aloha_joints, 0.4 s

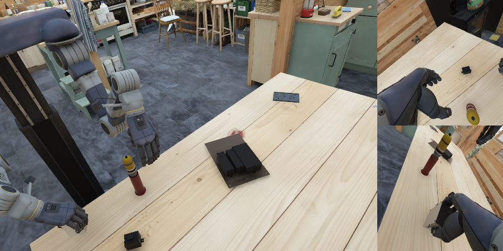R joints -15 -3 10 102 29 -76 -58, 386 -86 854, 3 -3 -100, 47 88 -2, 47, tips 15 17 124, 21 78 126, 4 79 126, -13 70 122, -28 73 109. L joints 6 31 2 107 14 -115 -5, 465 196 1043, -23 -10 -97, -96 16 21, 74, tips 15 -3 124, 21 -91 126, 4 -92 126, -12 -92 122, -27 -93 108. Torso joints 676. Base. Camera 1008 8 1562, -63 47 -62, 67 74 -12
[0.097, 0.546, 0.034, 1.864, 0.238, -2.005, -0.091, 0.77, 0.015, -0.003, 0.124, 0.021, -0.091, 0.126, 0.004, -0.092, 0.126, -0.012, -0.092, 0.122, -0.027, -0.093, 0.108, -0.270, -0.052, 0.168, 1.776, 0.513, -1.333, -1.016, 0.49, 0.015, 0.017, 0.124, 0.021, 0.078, 0.126, 0.004, 0.079, 0.126, -0.013, 0.070, 0.122, -0.028, 0.073, 0.109, 0.676, 0.000, 0.000, 0.000]

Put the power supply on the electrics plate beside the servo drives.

[-0.055, 0.615, 0.035, 1.544, 0.272, -1.946, 0.123, 1.00, 0.015, 0.013, 0.123, 0.021, -0.105, 0.125, 0.004, -0.107, 0.126, -0.013, -0.104, 0.122, -0.028, -0.105, 0.103, -0.345, -0.015, 0.094, 1.819, 0.365, -1.299, -1.117, 0.33, 0.019, 0.058, 0.110, 0.020, 0.052, 0.119, 0.005, 0.062, 0.121, -0.013, 0.070, 0.122, -0.028, 0.072, 0.109, 0.677, 0.000, 0.000, 0.000]
